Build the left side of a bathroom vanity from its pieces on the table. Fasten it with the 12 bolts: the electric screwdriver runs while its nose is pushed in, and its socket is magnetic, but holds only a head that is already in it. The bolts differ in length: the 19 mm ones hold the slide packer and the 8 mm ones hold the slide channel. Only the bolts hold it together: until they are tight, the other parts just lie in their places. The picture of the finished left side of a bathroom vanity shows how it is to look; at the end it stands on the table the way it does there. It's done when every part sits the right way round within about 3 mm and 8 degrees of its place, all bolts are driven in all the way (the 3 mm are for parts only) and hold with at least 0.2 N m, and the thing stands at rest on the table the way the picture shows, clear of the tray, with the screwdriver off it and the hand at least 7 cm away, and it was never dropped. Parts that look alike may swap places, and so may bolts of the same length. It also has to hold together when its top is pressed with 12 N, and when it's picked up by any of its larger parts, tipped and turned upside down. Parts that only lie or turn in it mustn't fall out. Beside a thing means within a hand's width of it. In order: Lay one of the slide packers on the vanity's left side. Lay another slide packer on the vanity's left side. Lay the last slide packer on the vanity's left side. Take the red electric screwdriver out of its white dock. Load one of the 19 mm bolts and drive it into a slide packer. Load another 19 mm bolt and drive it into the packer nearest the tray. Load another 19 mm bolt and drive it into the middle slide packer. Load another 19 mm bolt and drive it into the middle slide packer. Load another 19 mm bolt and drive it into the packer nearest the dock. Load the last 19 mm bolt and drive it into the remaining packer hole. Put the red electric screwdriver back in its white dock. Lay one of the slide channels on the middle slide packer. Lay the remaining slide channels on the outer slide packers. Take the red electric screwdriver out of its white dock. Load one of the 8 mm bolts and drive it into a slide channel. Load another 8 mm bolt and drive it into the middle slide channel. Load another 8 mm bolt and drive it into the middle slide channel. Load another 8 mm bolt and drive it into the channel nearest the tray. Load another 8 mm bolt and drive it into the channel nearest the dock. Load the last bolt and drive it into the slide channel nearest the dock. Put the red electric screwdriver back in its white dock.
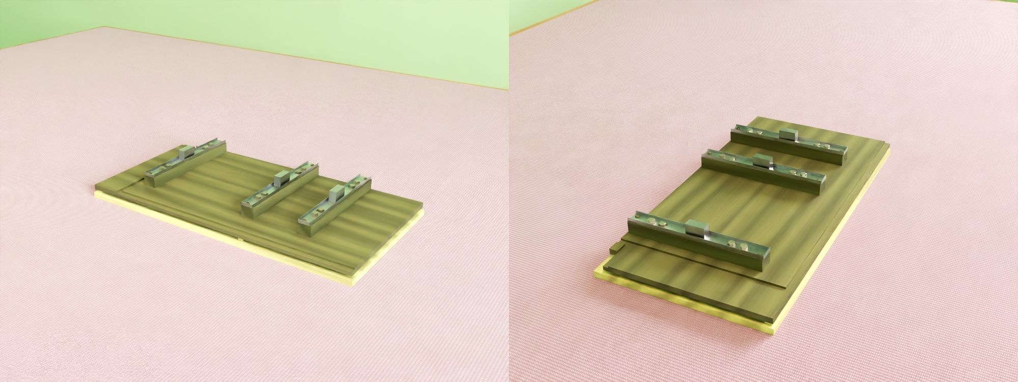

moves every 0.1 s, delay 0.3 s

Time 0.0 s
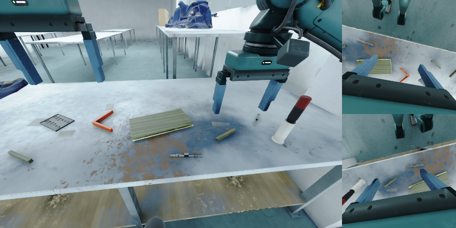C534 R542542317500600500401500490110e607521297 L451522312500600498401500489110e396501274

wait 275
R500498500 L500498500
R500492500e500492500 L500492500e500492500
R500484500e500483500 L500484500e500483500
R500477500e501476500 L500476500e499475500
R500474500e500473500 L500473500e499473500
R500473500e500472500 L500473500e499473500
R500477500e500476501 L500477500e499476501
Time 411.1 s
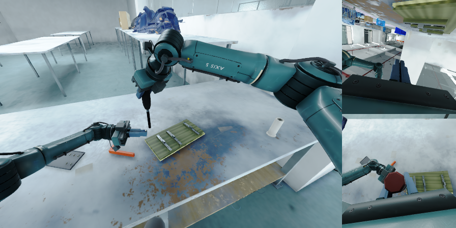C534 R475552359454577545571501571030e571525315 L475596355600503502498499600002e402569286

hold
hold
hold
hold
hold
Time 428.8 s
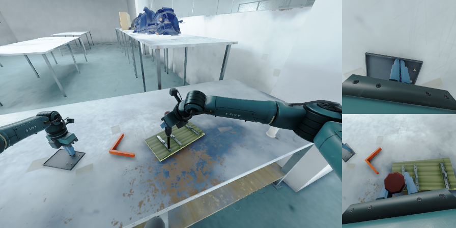C534 R494590363454576545570500571030e589546311 L376632354500600501598500478002e393554284

hold
hold
hold
hold
hold
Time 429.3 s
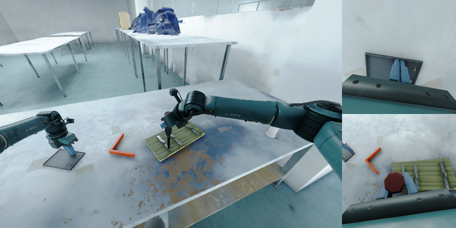C534 R494590363454576545570500571030e590546311 L376632354500600501598500478002e393554285

hold
hold
hold
hold
hold
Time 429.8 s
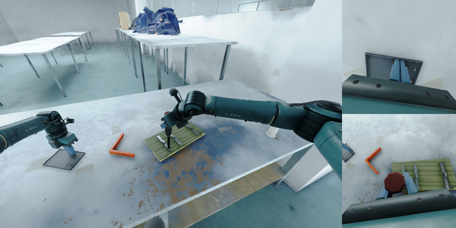C534 R494590363454576545570500571030e590546311 L376632354500600501598500478002e393554285

hold
hold
hold
hold
R499505501499500499500 L500498500
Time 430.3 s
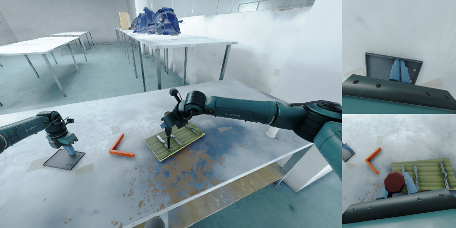C534 R494590363454576545570500571030e590546311 L376632354500600501598500478002e393554285

R498502503497500498500 L500489501
R495501508494500496500 L505478501500497497500
R491504514489500492500 L518470500499491492500e492481496
R488507518486500489500 L533470499498485486500
R487509519485501488500 L545477499497480480500
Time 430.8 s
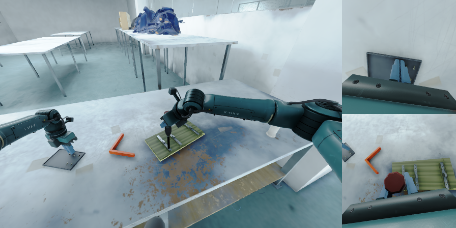C534 R494590364455578543570500571030e589545311 L376629354501600501598500479002e392553284

R487511518485501488500 L551484499496477477500
R487512517486500489500 L550489499494477477500
R489511515487499490500 L549492499492478478500
R492506511491500494500 L549490499490478477500
R495500506496500497500 L551488499488478476500
